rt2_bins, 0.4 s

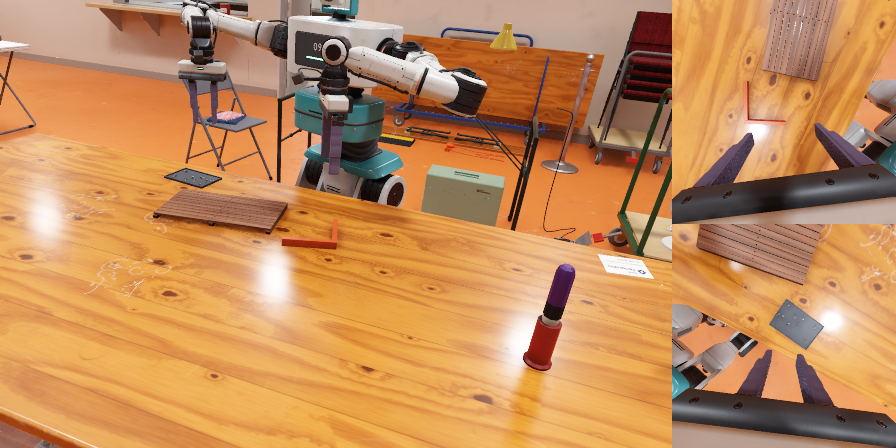R 375 -249 177, 0 0 -100, 64 -77 0, 44. L 375 250 179, 0 0 -100, -64 -77 0, 112. Base. Camera 1262 975 570, -71 -55 -44, -64 77 7

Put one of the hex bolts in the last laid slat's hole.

0 128 127 126 128 128 131 175 129 127 128 127 129 131 26 128 128 128
